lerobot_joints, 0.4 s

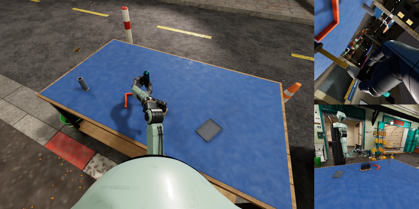R joints 4 1 122 30 -42 -114, 683 3 226, 93 -37 -7, 37 93 -3, 23, tips 17 31 149, 27 74 150, 5 73 150, -17 72 146. Torso joints 560. Base. Camera 102 -7 773, 61 -6 -79, -10 -100 0
{"j1.pos": 4.3, "j2.pos": 0.8, "j3.pos": 122.4, "j4.pos": 29.9, "j5.pos": -41.8, "j6.pos": -114.0, "grip.pos": 20, "thumb_x.pos": 17.1, "thumb_y.pos": 31.0, "thumb_z.pos": 149.2, "index_x.pos": 27.4, "index_y.pos": 73.7, "index_z.pos": 150.2, "middle_x.pos": 5.3, "middle_y.pos": 73.4, "middle_z.pos": 149.8, "ring_x.pos": -16.8, "ring_y.pos": 72.2, "ring_z.pos": 146.3, "t1.pos": 560.5, "forward.pos": 0.0, "left.pos": 0.0, "turn_left.pos": 0.0}

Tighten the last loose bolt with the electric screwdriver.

{"j1.pos": 9.2, "j2.pos": -1.9, "j3.pos": 121.1, "j4.pos": 44.5, "j5.pos": -36.7, "j6.pos": -119.5, "grip.pos": 7, "thumb_x.pos": 21.4, "thumb_y.pos": 60.0, "thumb_z.pos": 140.2, "index_x.pos": 26.2, "index_y.pos": 58.9, "index_z.pos": 145.2, "middle_x.pos": 5.1, "middle_y.pos": 66.2, "middle_z.pos": 146.5, "ring_x.pos": -15.8, "ring_y.pos": 66.2, "ring_z.pos": 144.3, "t1.pos": 560.2, "forward.pos": 0.0, "left.pos": 0.0, "turn_left.pos": 0.0}
